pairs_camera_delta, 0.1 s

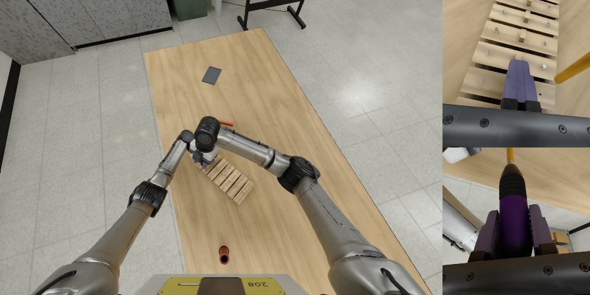R -79 55 633, -20 62 76, 83 52 -20, 32. L -52 71 815, 73 65 21, -59 75 -29, 0. Base. Head 0 69. Camera 1614, 0 -37 -93

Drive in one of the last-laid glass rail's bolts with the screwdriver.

R: position x=-1 y=-2 z=+4 grip=-31 | L: position x=+0 y=+0 z=+0 | base forward=+0 left=+0 turn_left=+0.0
